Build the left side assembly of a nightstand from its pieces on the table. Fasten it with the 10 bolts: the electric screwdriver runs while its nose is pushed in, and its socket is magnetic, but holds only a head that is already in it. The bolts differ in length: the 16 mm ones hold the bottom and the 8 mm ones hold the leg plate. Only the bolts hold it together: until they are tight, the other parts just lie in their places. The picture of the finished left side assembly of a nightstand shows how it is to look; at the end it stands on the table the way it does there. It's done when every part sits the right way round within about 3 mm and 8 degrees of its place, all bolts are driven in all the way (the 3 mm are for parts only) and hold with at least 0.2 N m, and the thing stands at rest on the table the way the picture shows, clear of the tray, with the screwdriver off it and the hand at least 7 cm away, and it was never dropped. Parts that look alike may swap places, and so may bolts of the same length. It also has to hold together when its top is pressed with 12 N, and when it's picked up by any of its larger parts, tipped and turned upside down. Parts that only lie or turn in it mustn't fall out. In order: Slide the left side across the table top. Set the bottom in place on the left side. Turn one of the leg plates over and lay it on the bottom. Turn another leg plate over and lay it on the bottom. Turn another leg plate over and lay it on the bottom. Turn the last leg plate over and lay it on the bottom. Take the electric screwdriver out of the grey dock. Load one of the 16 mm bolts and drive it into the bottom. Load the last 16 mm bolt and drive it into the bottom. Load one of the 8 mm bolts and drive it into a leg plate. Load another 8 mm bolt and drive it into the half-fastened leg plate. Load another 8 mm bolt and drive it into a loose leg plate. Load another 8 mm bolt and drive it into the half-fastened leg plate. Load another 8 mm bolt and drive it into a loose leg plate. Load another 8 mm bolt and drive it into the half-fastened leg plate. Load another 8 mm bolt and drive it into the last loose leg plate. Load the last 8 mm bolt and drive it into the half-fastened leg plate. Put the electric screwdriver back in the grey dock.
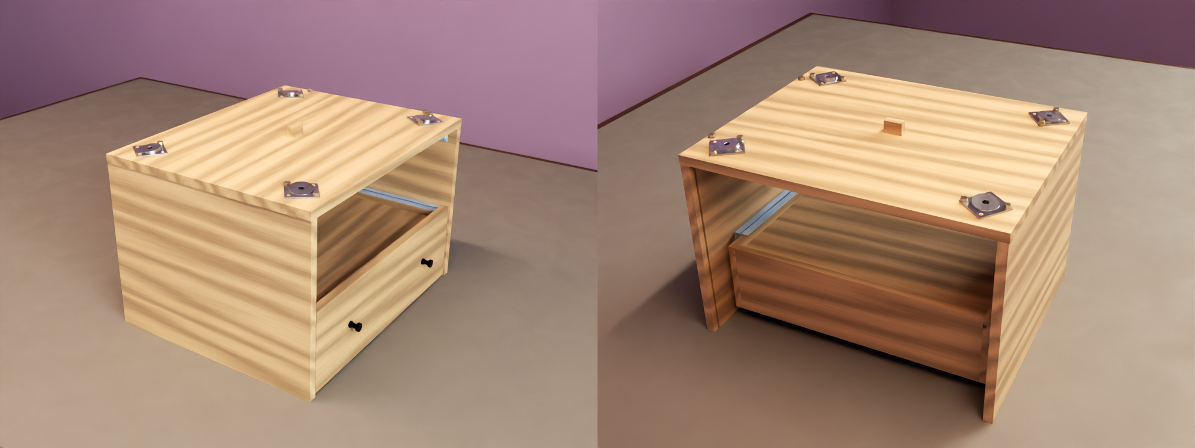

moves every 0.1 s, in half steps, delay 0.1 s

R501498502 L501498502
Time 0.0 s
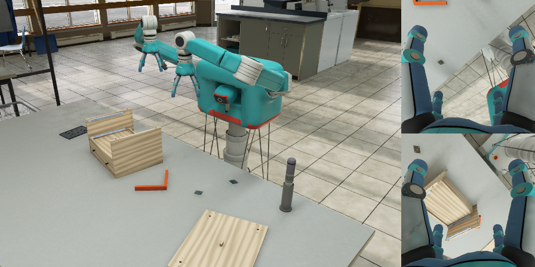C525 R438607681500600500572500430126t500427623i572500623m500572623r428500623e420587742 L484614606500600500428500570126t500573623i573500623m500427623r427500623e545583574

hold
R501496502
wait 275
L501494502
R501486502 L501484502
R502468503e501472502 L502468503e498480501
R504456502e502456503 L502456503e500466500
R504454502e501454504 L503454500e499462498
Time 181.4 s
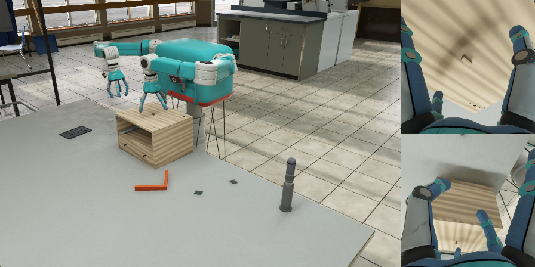C525 R392647687515598485596489524048t500462626i589500614m500524625r413500615e355601761 L442644640501600500571499571126t500573623i592500612m500428623r404500608e505593604

R480564510502464513500t500495494i509500493m500518495r490500492
R480566510503464510500t500493495m500515495r490500493
R482570509503464510500t500496494i509500493m500515496r490500493
R482572509504462512500t500501496m500502496r495500496
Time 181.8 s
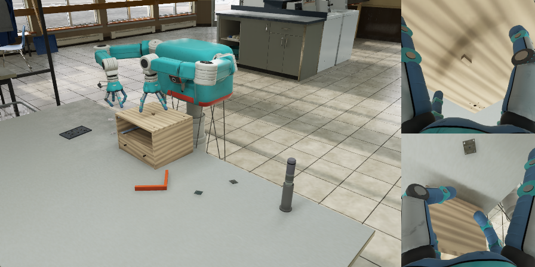C525 R387662689510599491587496550043t500467618i592500612m500524615r409500613e355608762 L442644640501600500571499571126t500573623i592500612m500428623r404500608e505593604

R482576506506460511500t500506495i502500498
R485578506506460511500t500505499i500500499m500493497r499500499
R489574506504464509500t500506500i498500502m500484492r502500501
R491562504503470508500t500512496i495500504m500477486r505500504
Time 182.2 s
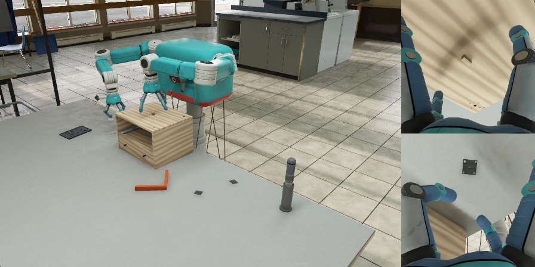C525 R383679691504600497569500573040t500472612i595500609m500526610r404500609e356615760 L442644640501600500571499571126t500573623i592500612m500428623r404500608e505593604

R497544502504480505500t500496501i501500499m500505503r499500499
R500526503502490503500t500497499
R501512502
hold
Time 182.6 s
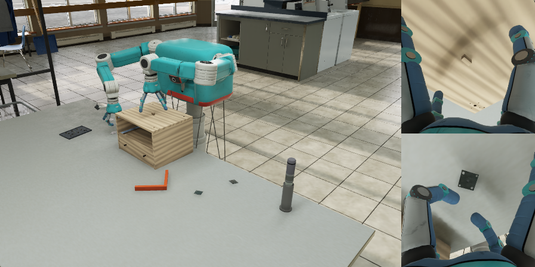C525 R381690691500600500556500583031t500474613i594500610m500519608r406500610e358620758 L442644640501600500571499571126t500573623i592500612m500428623r404500608e505593604

Rr499500499
hold
hold
hold
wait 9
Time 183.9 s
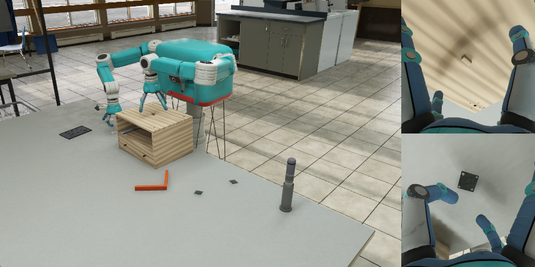C525 R381691691500600500556500583038t500474611i596500608m500526611r404500609e358621758 L442644640501600500571499571126t500573623i592500612m500428623r404500608e505593604

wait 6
R501496502500498500500
R498500501500490500500
R494508499500480500500
R490520497500458500500
R487530500500442500500
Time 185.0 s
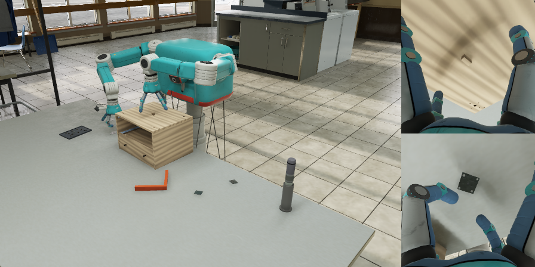C525 R381692691500600500549500587038t500474611i596500608m500526611r404500608e358621758 L442644640501600500571499571126t500573623i592500612m500428623r404500608e505593604

R487534500498446501500
R492532499498458501500
R497526500500476500500
R498520501
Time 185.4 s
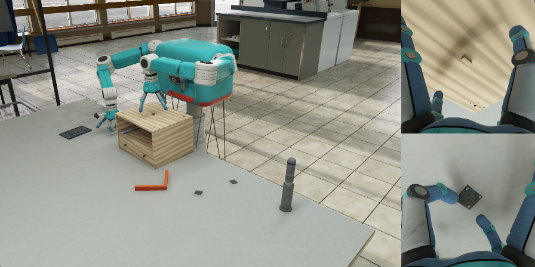C525 R378700691500600500513500599038t500474611i596500608m500526611r404500608e359623757 L442644640501600500571499571126t500573623i592500612m500428623r404500608e505593604

R498516501
R501510502
R503504500
R503502500
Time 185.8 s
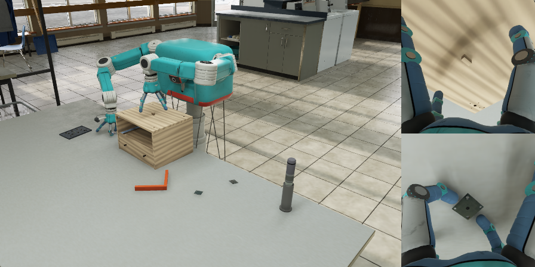C525 R377704691500600500510500600038t500474611i596500608m500526611r404500608e359626756 L442644640501600500571499571126t500573623i592500612m500428623r404500608e505593604

R501502502
Rm500501501
Rt500499501
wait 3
Rt500504501m500496501
hold
Rt500504500
Rt500503500m500496500
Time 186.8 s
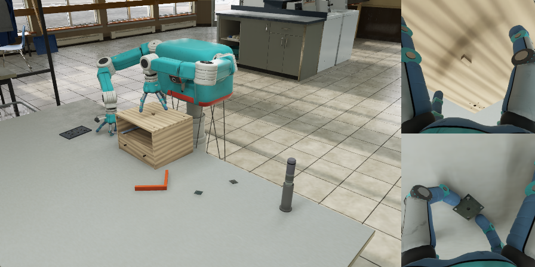C525 R377704690500600500510500600033t500477611i596500608m500524611r404500608e359626756 L443644640501600500571499571126t500573623i592500612m500428623r404500608e505593604

Rt500503500m500496500
Rm500496501
Rt500503501m500496501
Rt500499500i500500501m500499500
Rt500501498i497500502m500496497r504500503
Ri495500504r505500504
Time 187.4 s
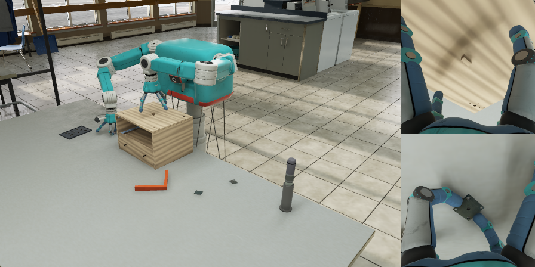C525 R377704690500600500510500600026t500480611i596500608m500520611r404500608e359626756 L443644640501600500571499571126t500573623i592500612m500428623r404500608e505593604

Rt500503499i495500504m500495498r505500504
Ri495500504m500496499r505500504
Rr505500504
Ri495500504r505500504
Ri495500504r505500504
hold
Ri495500504r505500504
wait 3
R501496502i495500504r505500504
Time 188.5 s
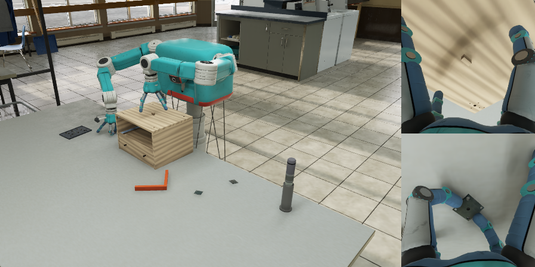C525 R377704690500600500510500600025t500481610i593500612m500519610r408500612e359626756 L442644640501600500571499571126t500573623i592500612m500428623r404500608e505593604

R501488502
R501484502i495500504m500496499
R503484500i495500503r502500501
R503486500t500503499
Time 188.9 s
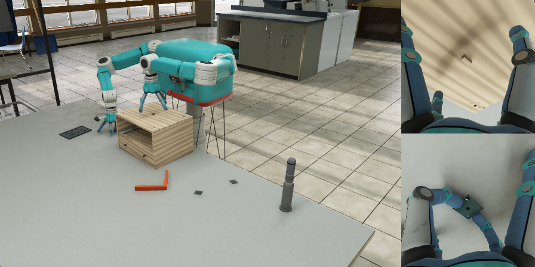C525 R378702691500600500510500600023t500481610i588500615m500518610r412500615e359625757 L442644640501600500571499571126t500573623i592500612m500428623r404500608e505593604

Ri498500501m500496498r501500500
Ri496500502r503500502
Rt500503499m500495498r505500503
hold
hold
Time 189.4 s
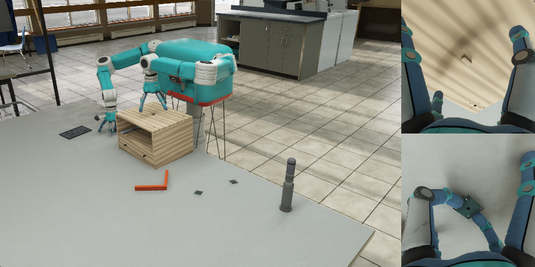C525 R378701691500600500510500599022t500482610i584500618m500518610r414500617e359624757 L442644640501600500571499571126t500573623i592500612m500428623r404500608e505593604

Rr502500501
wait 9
R501492502i499500501 L503496500501496502500t500497501m500502501
R501482502r501500501 L502492499505490504500t500495502i502500498m500506502r503500503e510494497
R502468499497498500500m500496498 L502488496510482507500i501500499r505500504
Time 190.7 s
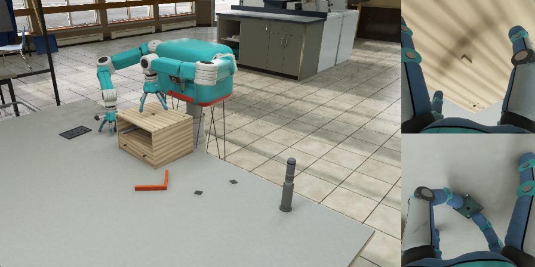C525 R378701691500600500510500599022t500482611i582500619m500517611r418500619e359624757 L442644640501600501570499571126t500572623i592500612m500428623r404500608e505593604

R503454498496496498500r499500500 L500482493517468512500t500497501i499500500r505500504
R505446496494492495500t500502499i501500499r499500499 L498478491525454516500r504500503
R506442495491486492500i502500499m500497498r498500499e489468516 L499474488532446519500t500499500m500501500r505500504
R508444494489482488500i503500498r498500498 L499472488538442517500i502500498m500501500
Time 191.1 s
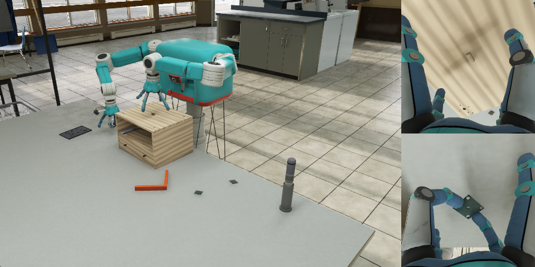C525 R378691690503600496506504600021t500482611i581500619m500517611r418500619e358620759 L442640638488598515547493588120t500567625i588500615m500433625r409500613e512594601

R508448494486480488500m500497499r498500498 L496472488544440515500t500499500m500501500
R508454494484480489500i502500499r498500499 L494472489547442512500m500501500r501500501
R510456493484480489500i502500499r498500499 L497472492549444508500t500499500m500501500e558512494
R510456490483480488500 L497472492552446506500m500501500r499500499
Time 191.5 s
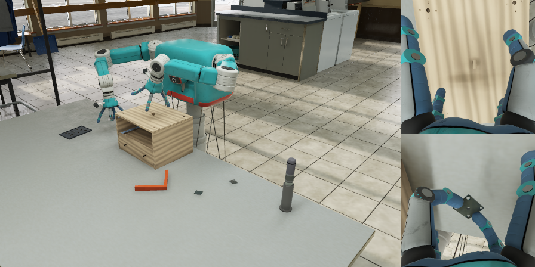C525 R380681688513598487491514599021t500482611i585500617m500517611r415500617e356615763 L440635636467587536508465593118t500566625i587500616m500435625r412500615e525598599

R511458492482480489500 L495472494554450505500t500499500m500501500r498500498
R511460492483480490500r499500499 L494476495557452500500m500501500
R512458489483480490500 L489474496560456497500t500499500m500501500r501500500
R512458489481482492500i501500499 L488474497562460496500m500501500r503500502
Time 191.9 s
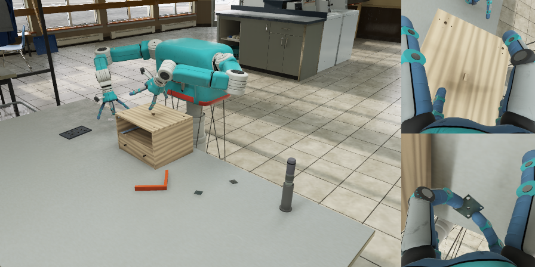C525 R383672685523595477478528593021t500482611i585500617m500517611r415500617e355613767 L438629635449568553477430568115t500565625i587500616m500436625r411500614e536602598

R512458489481482492500 L487476500565464494500t500499500
R513460488478480491500 L487478502567468492500m500501499
R513460488480482493500 L484480505568472491500t500499499
R513460488480482493500 L482482509570476490500t500499499m500501499
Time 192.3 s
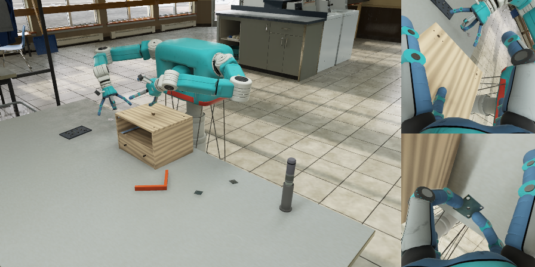C525 R385665682532589468469541585021t500482611i586500616m500517611r414500616e355612770 L435624635438545564461411525113t500564625i587500616m500438625r414500616e540609599

R515460486478482494500 L480484513570482487500t500498500m500502500
R515462486478484494500 L481488514568486487500t500497500m500503500e492548506
R515462486478484494500 L480490517560490490500
R515462486478484494500 L483494518547494492500t500498500m500502500
